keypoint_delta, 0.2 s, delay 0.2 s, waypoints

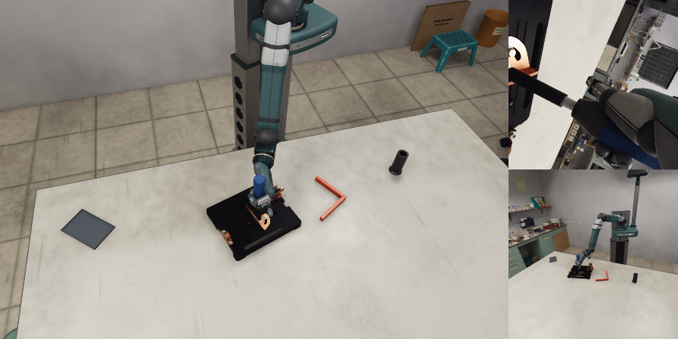R -21 899 609, -70 38 -60, 66 1 -76, 0, tips 65 96 79, 21 33 82, 6 29 68. Base. Camera 1047, 0 76 65, 100 0 0

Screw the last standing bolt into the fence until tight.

R500501501501500499502500499t499500501i501501490m500504490 B501500500
